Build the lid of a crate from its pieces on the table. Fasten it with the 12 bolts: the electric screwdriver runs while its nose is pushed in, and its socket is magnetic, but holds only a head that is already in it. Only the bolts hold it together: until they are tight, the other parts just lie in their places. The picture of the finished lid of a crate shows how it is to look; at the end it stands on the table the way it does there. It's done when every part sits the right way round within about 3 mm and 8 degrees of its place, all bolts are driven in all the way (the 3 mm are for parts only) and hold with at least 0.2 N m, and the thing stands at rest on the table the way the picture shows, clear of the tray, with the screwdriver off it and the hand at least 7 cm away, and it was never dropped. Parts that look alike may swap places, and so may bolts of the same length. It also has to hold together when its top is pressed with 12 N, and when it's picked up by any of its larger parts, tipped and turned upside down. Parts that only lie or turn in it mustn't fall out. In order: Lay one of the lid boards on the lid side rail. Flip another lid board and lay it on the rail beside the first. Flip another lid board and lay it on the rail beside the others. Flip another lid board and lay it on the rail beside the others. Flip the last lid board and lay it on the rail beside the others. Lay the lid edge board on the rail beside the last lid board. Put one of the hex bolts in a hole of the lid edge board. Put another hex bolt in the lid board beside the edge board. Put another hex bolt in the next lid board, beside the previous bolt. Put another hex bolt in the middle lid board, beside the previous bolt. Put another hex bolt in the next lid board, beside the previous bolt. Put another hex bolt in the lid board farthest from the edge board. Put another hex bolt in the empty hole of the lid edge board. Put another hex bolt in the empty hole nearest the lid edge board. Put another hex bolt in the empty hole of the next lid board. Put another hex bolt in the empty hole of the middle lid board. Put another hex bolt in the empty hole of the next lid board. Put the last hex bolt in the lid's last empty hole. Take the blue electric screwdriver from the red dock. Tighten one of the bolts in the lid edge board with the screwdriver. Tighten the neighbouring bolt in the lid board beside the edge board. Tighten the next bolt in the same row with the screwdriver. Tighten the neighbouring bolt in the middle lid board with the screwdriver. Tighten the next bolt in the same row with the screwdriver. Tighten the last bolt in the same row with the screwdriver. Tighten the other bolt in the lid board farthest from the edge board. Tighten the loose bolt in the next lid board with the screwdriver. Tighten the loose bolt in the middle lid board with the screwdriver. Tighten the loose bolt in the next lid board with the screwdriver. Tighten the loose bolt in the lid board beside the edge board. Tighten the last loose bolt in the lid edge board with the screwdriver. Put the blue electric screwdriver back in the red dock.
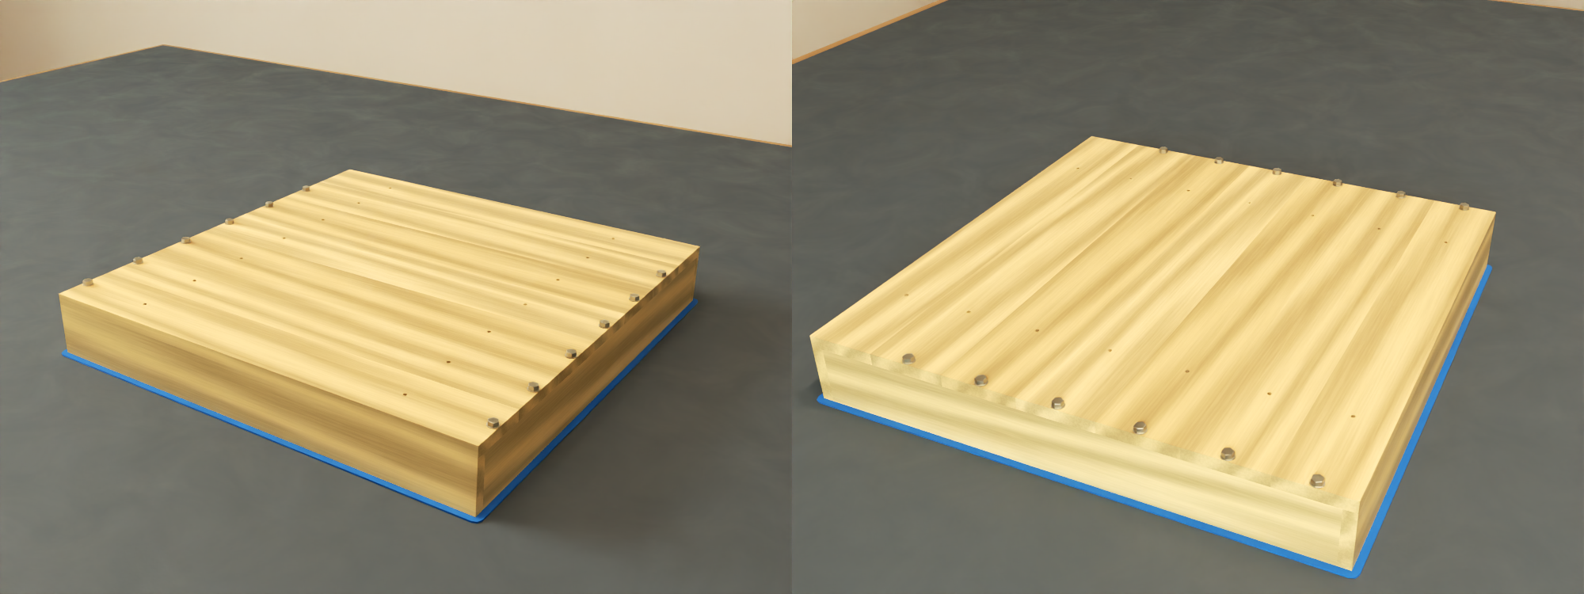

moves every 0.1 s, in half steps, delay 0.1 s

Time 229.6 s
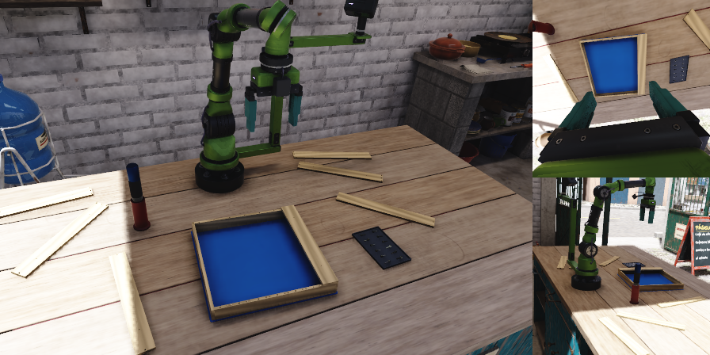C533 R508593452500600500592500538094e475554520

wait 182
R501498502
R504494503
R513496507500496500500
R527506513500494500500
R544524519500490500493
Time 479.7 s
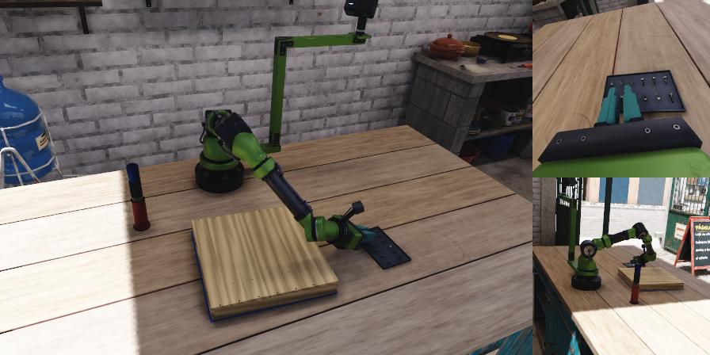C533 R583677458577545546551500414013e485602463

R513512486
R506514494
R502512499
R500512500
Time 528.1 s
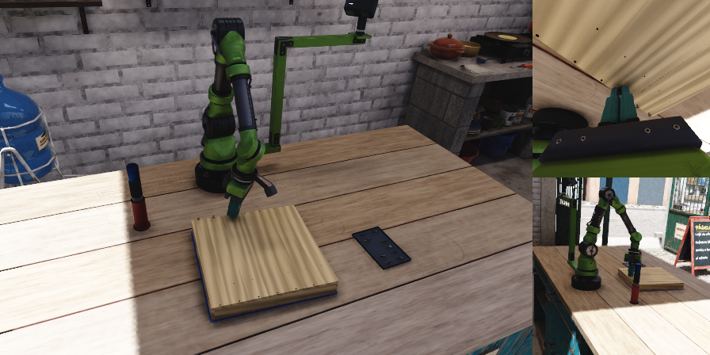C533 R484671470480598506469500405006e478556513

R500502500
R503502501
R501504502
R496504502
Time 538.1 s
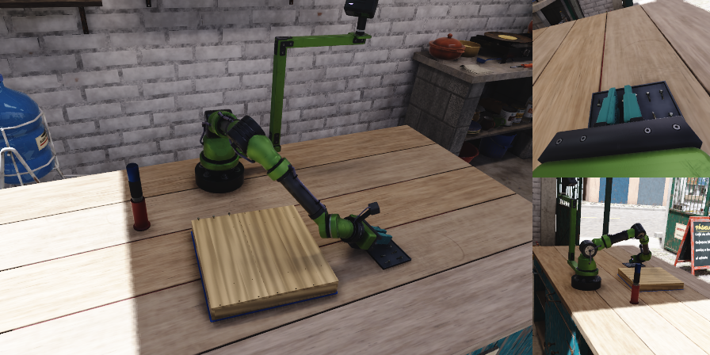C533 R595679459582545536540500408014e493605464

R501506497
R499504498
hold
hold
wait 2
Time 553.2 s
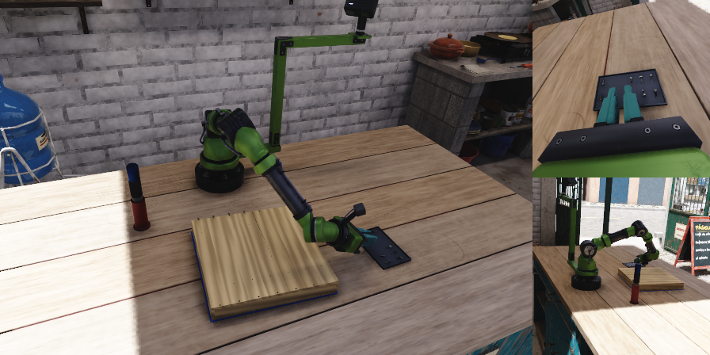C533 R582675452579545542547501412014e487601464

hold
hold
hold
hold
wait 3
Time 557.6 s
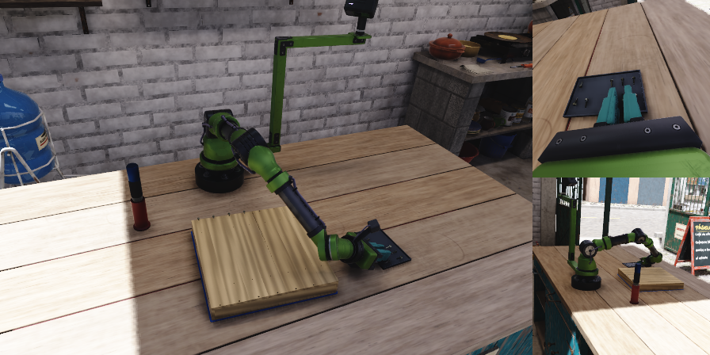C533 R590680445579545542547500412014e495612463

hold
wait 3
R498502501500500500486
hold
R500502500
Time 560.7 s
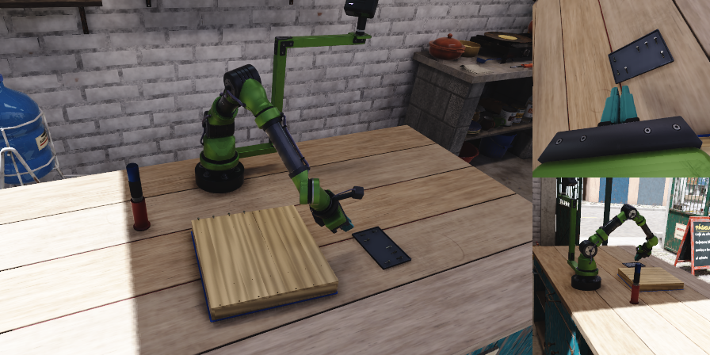C533 R559666457552578534520527406006e489572487

R395500538500524552500
R393500532499524548500
R392500526496524548500
R392500523493526547500
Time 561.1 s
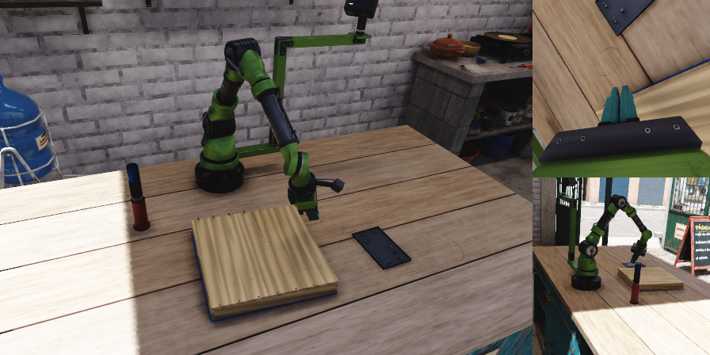C533 R539665463529592527495529405006e488564498

R396502526490526546500
R403502536488528545500
R410502543487528543500
R425504542488522536500
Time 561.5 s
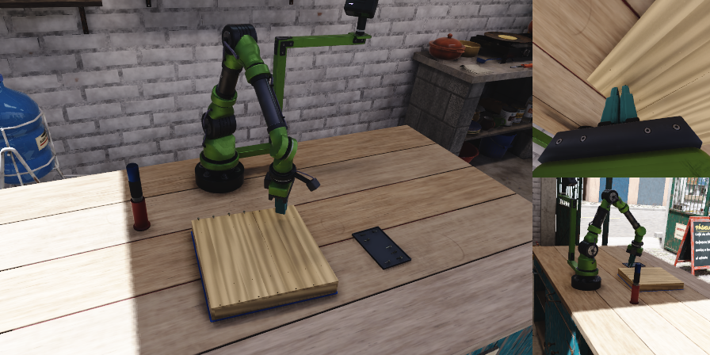C533 R516665470502599517468517407006e485558511

R445506534488516529500
R467508520492512520500
R485508510
hold
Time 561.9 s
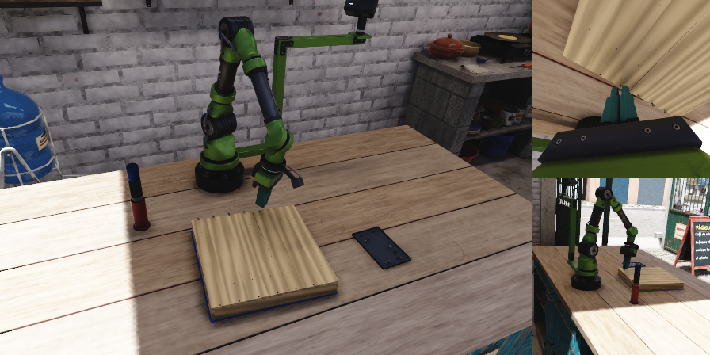C533 R504667477483598510454501411006e483556517

hold
R500500500
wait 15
R504504498
R509508495
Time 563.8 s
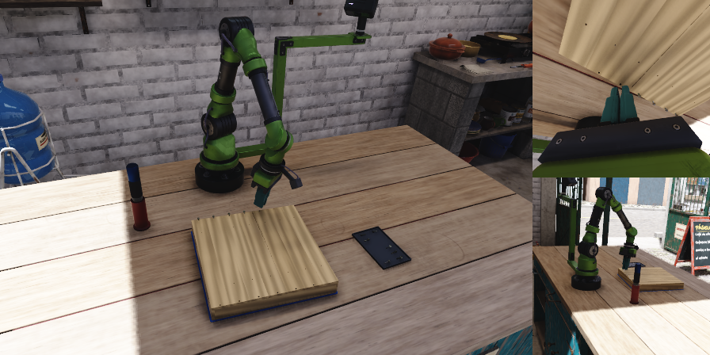C533 R503667477482598510453500412006e483556517

R511512494
R509514495
R504514498
R500512500
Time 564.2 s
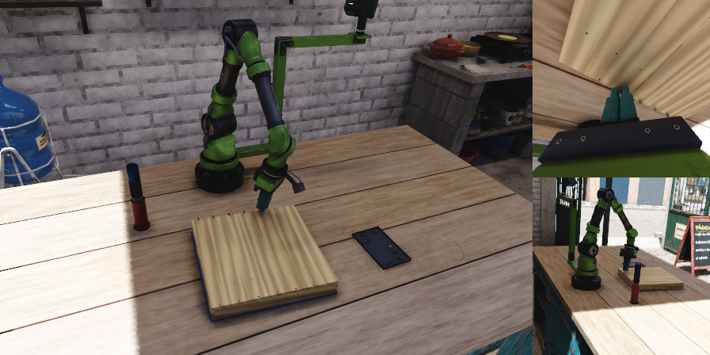C533 R505670476482598510453500412006e486557515

R499508498
R503504496
R502502499
R501502502
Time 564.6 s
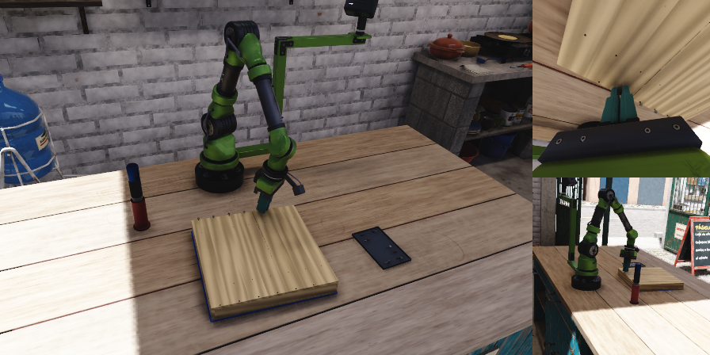C533 R505671476481598511453501412006e487557514

hold
R497504499500500500500
R500504500
R503506501
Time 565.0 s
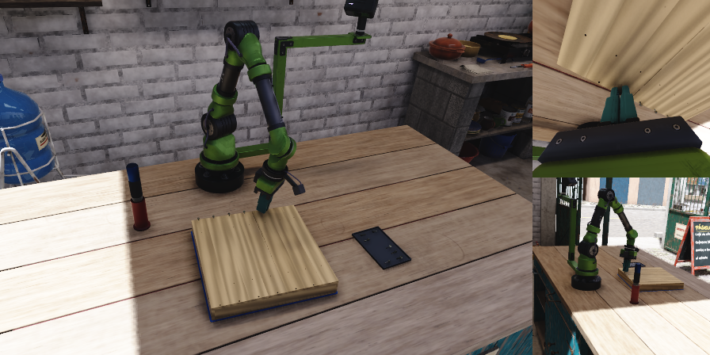C533 R505671476482598510453500412006e487557514

R501506502
R499506503
R499508503
R501512502
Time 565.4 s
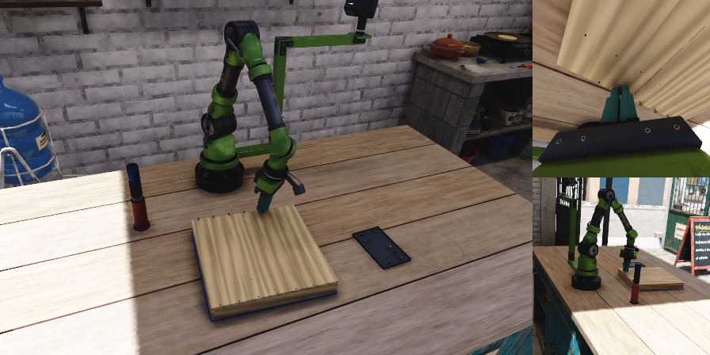C533 R505671476481598510453500412006e487557514

hold
R500512500
hold
hold
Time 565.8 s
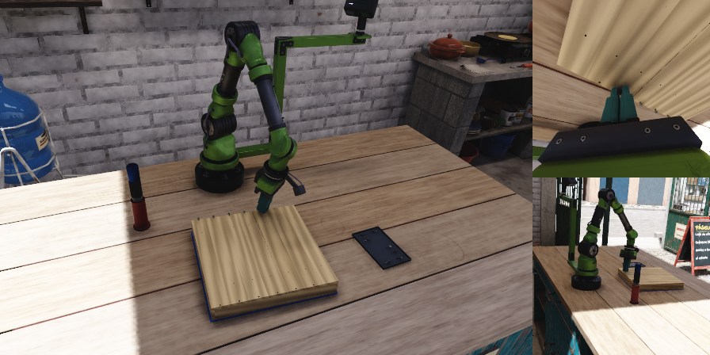C533 R505671476481598510453500412006e487558514

hold
hold
R500510500
R500504500
R500498500
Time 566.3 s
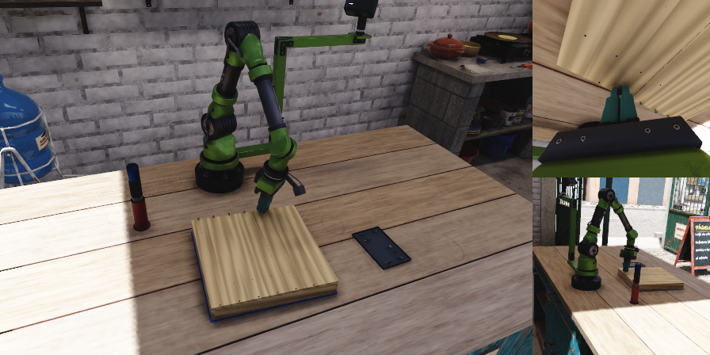C533 R505671476481598510453500412006e487558514

R498498501
hold
R501502497
hold
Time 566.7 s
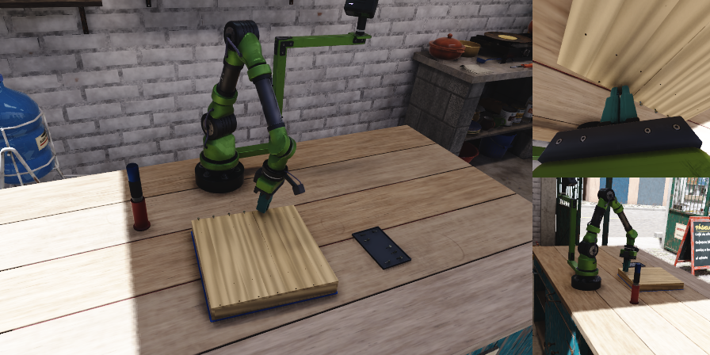C533 R505671476482598510453500412006e487557514

R501500502
R500502504
R498502501
R499502498
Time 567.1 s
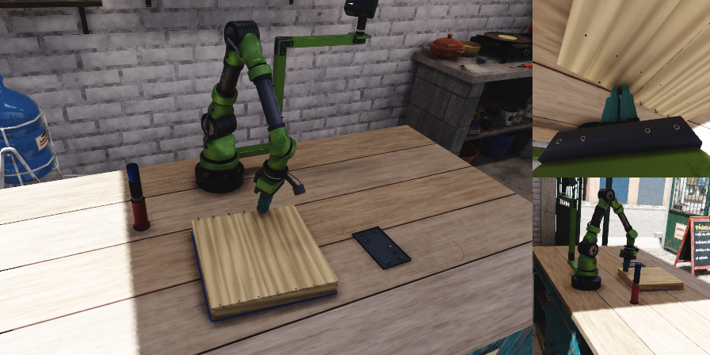C533 R505671476482598510453500412006e487557514

R502502499
R503504501
R500504500
R496504502
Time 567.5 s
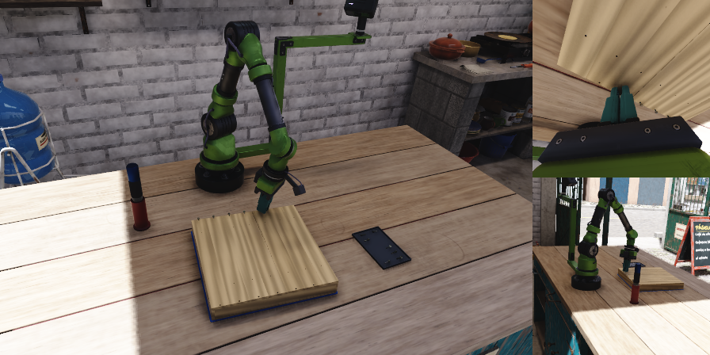C533 R506671476481598510453500412006e487558514

R498508501
R500510500
hold
hold
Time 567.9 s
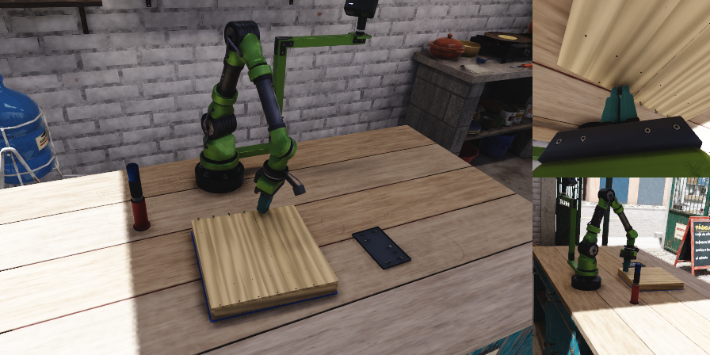C533 R506671476481598510453500412006e487558514

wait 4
R498504501
R498500501
R496498502
R496500502
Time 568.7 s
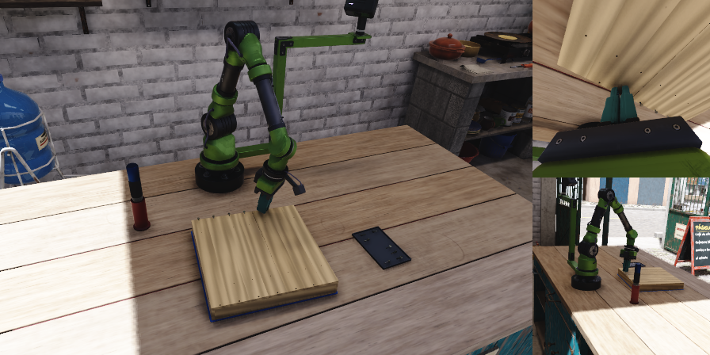C533 R505671476482598510453500412006e487557514

R500500500
R503500496
R504502498
R500502504
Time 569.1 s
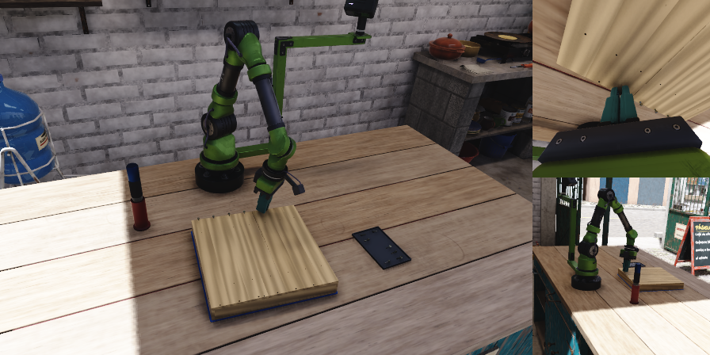C533 R505671476482598510453500412006e487557514

R499502503
R497502499
R499502498
R503504501
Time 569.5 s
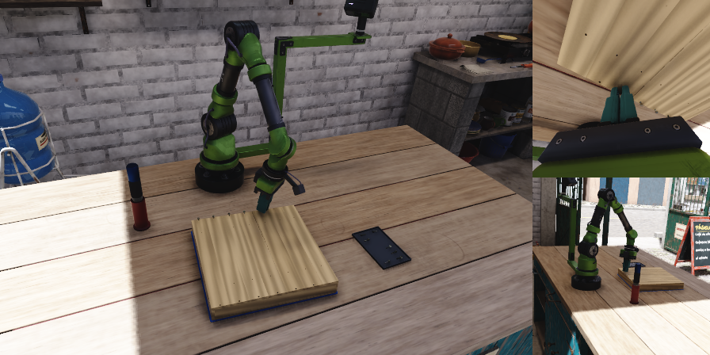C533 R505671476482598510453500412006e487557514

R501504502
R498504501
R498506501
R500510500
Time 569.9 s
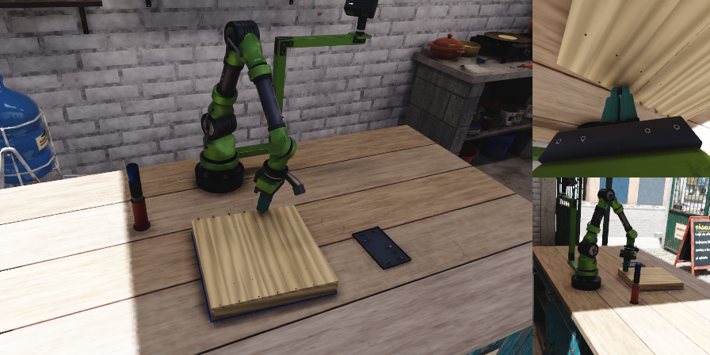C533 R505671476482598510453500412006e487557514

hold
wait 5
R500508500
R502500499
R502498499
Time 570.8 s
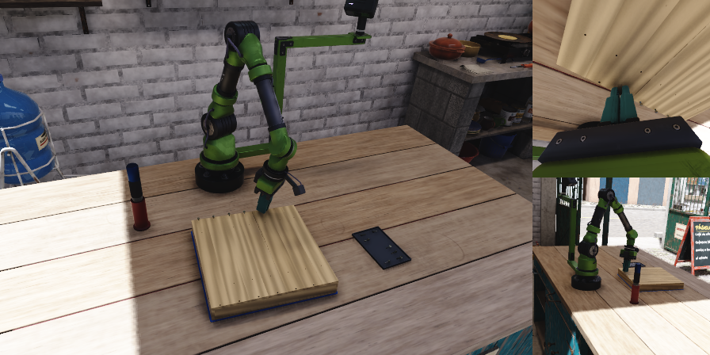C533 R505671476481598510453500412006e487558514

hold
R500500500
R501502497
hold
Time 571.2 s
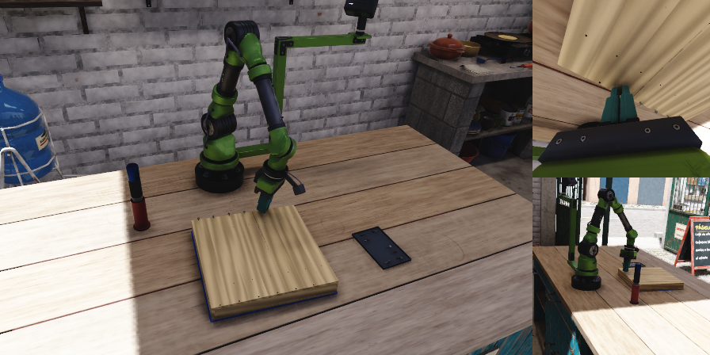C533 R506671476482598510453500412006e487557514

R501502502
hold
R499502498
R499502498
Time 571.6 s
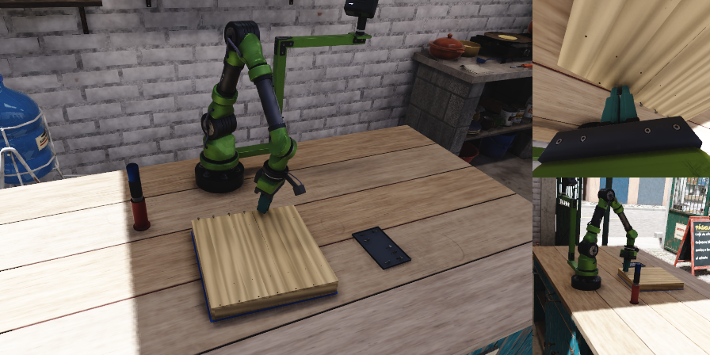C533 R506671476481598510453500412006e487558514

R502502499
R503504501
R498504501
R496506502
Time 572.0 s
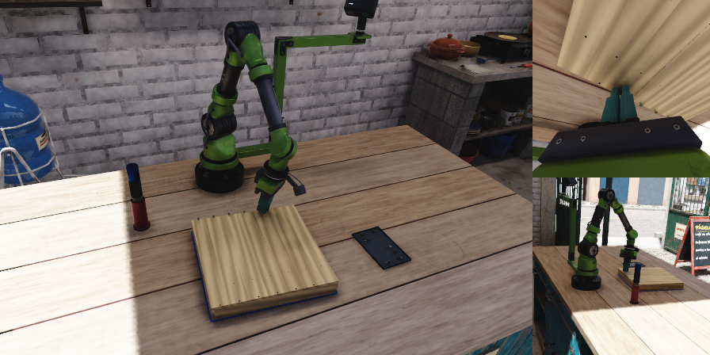C533 R506671476481598510453500412006e487558514

R498510501
hold
hold
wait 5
R496504500
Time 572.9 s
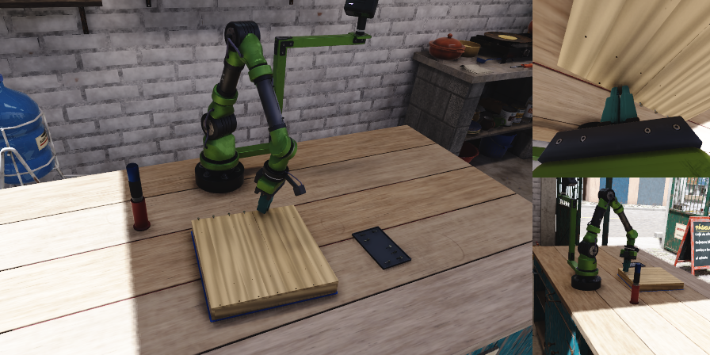C533 R506671476481598510453500412006e487558514

R496500500
R494500501
R496500500
R499500498
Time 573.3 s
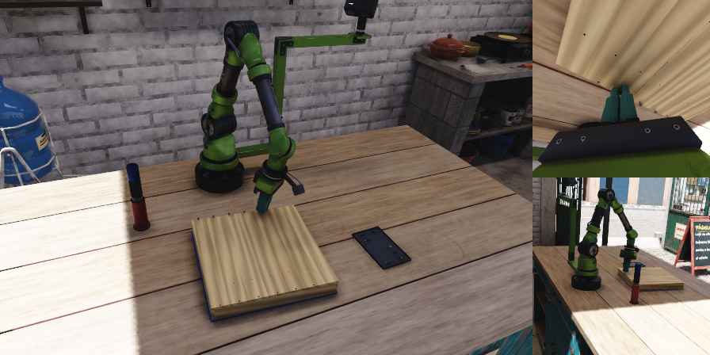C533 R505671476482598510453500412006e487557514

R503500496
R503500501
R500502504
R498502501
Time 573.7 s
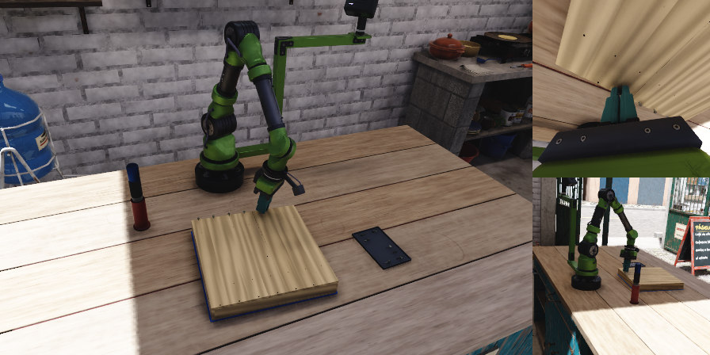C533 R505671476482598510453500412006e487557514

R499502498
R502502499
R503504501
R501504502
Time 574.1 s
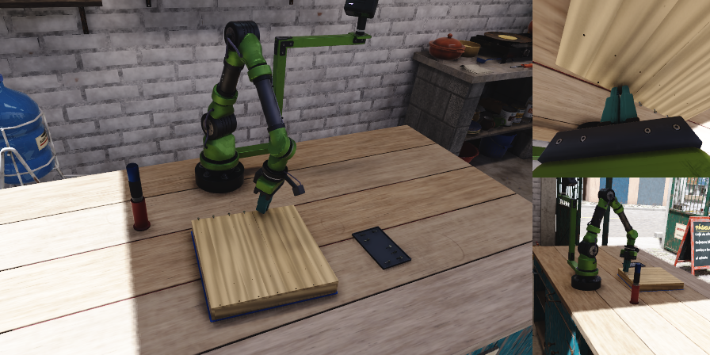C533 R505671476481598510453500412006e487558514

R498504501
R498508501
R500510500
hold
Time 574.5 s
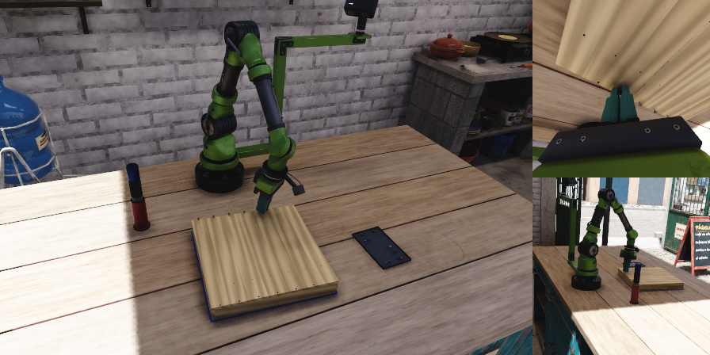C533 R505671476481598510453500412006e487557514

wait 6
R504504498
R509498495502496495500
R524488485504492486500
R540476474508488480500
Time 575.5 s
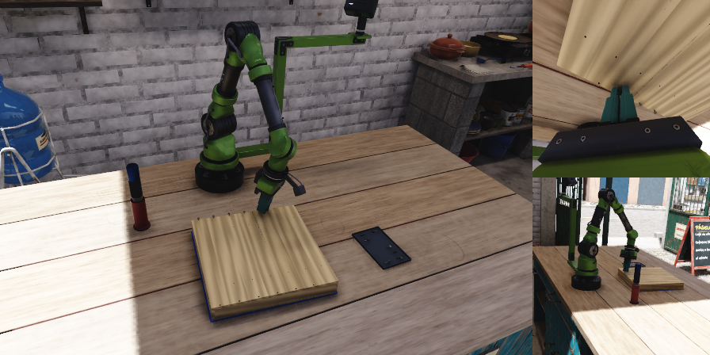C533 R506671475482598511454501411006e487558513

R558474465512480471500
R574478461514476463500
R586484466512474459500e499516455
R592490473511474458500
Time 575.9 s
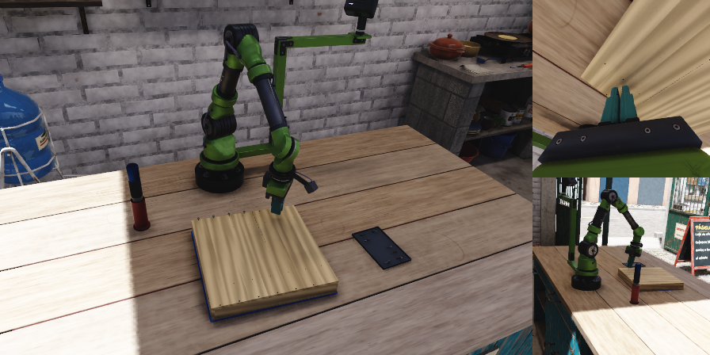C533 R518666468501598518468517407006e487559509

R597494478510474459500
R600498479507476458500
R600500476503476455500
R599500470502476453500
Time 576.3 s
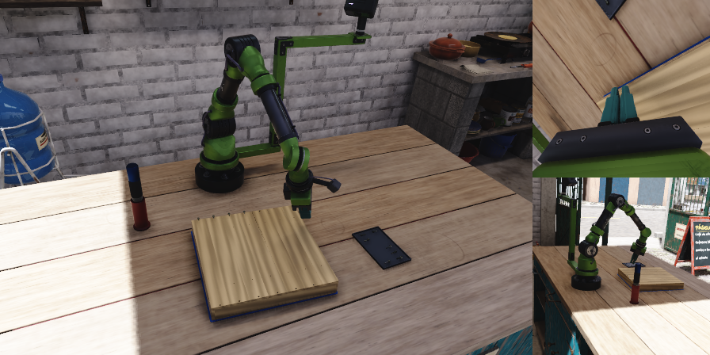C533 R539665463526593527494530405006e488564498

R599500465501478452500
R598500463501478450500
R597504464496480450500
R595510465493482449500
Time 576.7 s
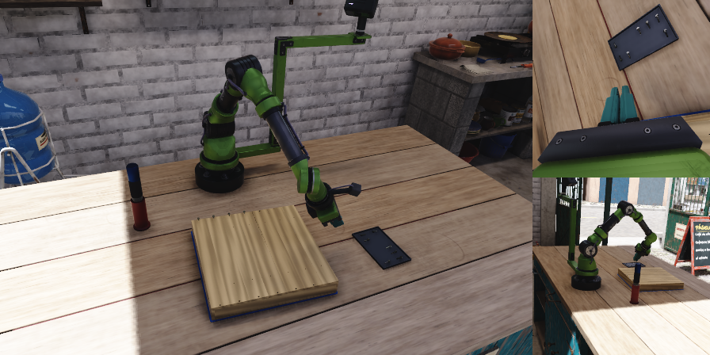C533 R560665456551578536522528407006e490575484

R592522465493484449500
R586532466493486454500
R575538471492488459500
R560540477493492465500
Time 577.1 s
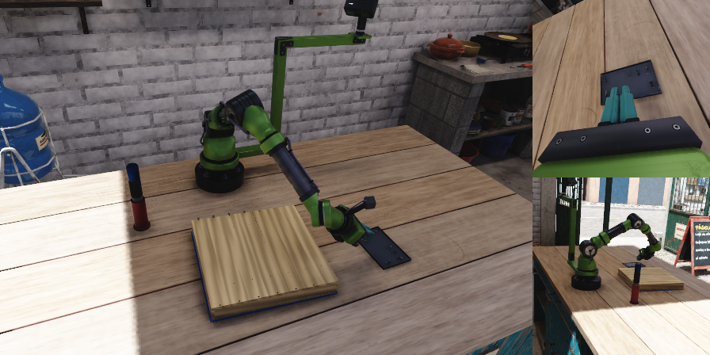C533 R580669448571558541542512410006e492593469

R542536485497496477500
R525530491498498488500
R512524498497498495500
R503520501
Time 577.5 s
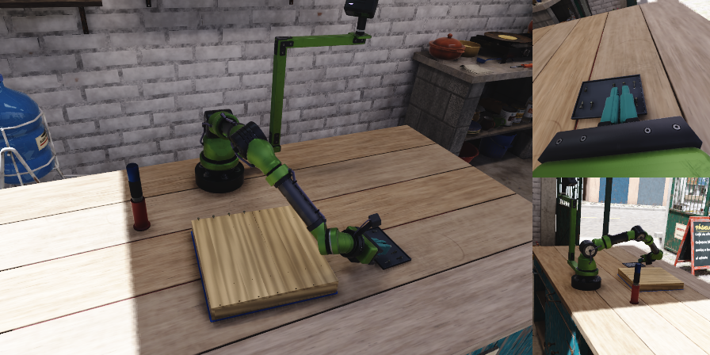C533 R590676444579545542547501412006e495609464

R500514500500500500500
R500512500
R498508501
R498506501
